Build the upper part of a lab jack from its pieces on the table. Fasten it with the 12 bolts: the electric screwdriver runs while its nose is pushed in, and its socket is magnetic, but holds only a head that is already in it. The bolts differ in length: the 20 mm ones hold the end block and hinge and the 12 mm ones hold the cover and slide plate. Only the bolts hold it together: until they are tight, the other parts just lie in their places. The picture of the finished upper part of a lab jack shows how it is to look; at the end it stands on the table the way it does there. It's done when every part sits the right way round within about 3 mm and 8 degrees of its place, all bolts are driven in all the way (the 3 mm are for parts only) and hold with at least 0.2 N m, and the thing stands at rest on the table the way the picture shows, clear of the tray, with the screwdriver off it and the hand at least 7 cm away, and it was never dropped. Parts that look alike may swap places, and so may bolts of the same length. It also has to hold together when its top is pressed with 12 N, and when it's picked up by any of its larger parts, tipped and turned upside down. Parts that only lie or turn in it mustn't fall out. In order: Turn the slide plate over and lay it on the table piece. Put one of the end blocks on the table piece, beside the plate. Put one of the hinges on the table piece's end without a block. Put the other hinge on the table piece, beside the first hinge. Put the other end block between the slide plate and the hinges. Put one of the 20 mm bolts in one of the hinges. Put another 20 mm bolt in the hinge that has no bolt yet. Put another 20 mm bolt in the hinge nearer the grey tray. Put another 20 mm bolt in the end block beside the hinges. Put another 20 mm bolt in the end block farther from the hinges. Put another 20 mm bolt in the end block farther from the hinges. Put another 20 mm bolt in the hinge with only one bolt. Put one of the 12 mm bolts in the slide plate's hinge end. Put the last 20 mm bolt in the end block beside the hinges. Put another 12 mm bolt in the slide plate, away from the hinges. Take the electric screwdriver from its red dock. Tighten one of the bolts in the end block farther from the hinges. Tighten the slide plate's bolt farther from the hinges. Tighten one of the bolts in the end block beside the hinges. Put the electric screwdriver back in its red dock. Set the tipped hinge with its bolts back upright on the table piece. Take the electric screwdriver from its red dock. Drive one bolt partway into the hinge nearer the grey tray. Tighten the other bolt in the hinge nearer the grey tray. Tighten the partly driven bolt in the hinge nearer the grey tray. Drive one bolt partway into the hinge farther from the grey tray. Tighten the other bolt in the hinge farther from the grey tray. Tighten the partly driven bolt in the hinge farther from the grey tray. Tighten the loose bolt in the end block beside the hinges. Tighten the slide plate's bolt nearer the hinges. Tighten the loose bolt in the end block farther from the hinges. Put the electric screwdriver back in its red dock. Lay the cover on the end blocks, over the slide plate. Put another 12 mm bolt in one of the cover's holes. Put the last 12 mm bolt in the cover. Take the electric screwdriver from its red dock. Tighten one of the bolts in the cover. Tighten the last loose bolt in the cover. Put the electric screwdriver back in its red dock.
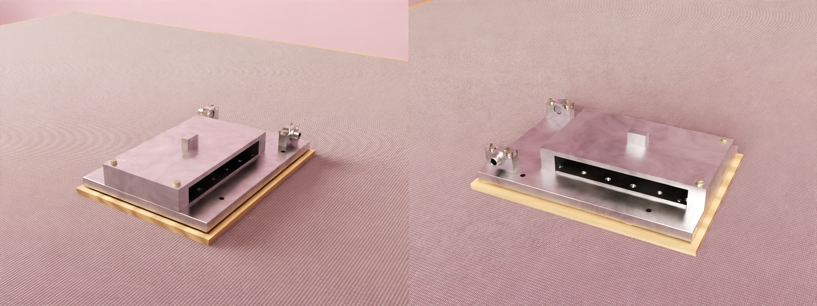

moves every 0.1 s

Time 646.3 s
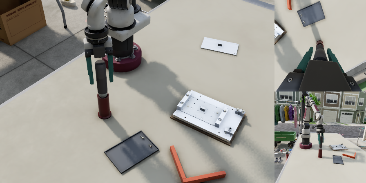C543 R472665436502599486402499480050

R500491500
R500481501
R501470501
R500460500
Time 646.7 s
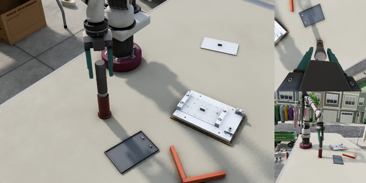C543 R472659437502599485402499480050

R500452500
R506453497500501500500
R519462489499503500500
R532476481499505500500
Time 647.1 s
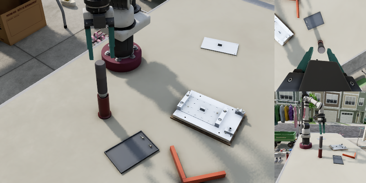C543 R475638435502599484402499482050

R541489476498507500500
R546499474497508500492
R547504474496508499500
R547506476496507499500
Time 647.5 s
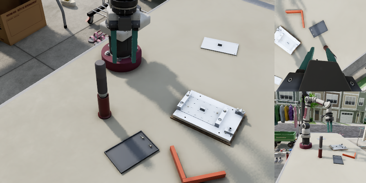C543 R493636425498598481400497493042

R547508479496507499500
R549509482496508499500
R550511484496508499500
R551512485496508499500
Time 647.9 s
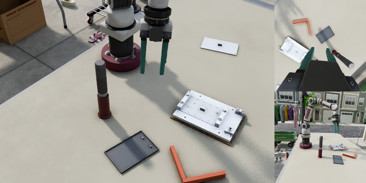C543 R513640417495597477400496505042

R552513486495508499500
R552514487495508499500
R552514489496509499500
R552515491496509499500
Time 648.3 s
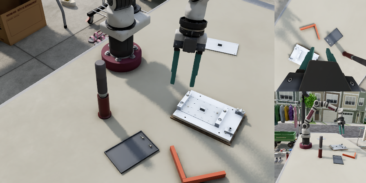C543 R534645412491596473402495518042

R551516492495508499500
R550517495495508499500
R550518498496509499500
R549520502496510499500
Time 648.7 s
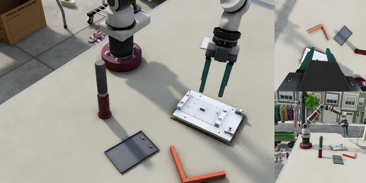C543 R554652410486594469405496531042

R548523507495510499500
R543530510495509499500
R535539510496507499500
R526546509497506499500
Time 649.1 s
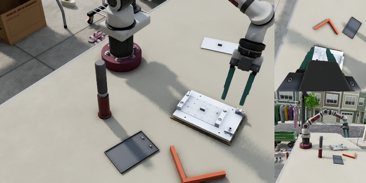C543 R572664414481592466410498544042

R516549507498504499500
R509550505499502499500
R506550503
R504544502
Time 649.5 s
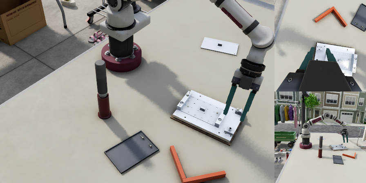C543 R576684416480591465412499548042

R502533501499500499500
R501521500
R501510500
hold
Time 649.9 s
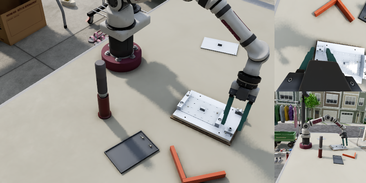C543 R577694416480591464412500548042

hold
hold
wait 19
R500502500
R500507500
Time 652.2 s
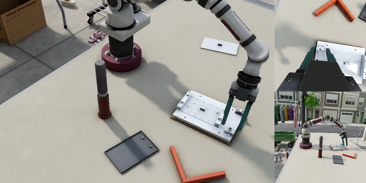C543 R577694416480591464412500548042

R500511500
R500511500
R501509499
hold
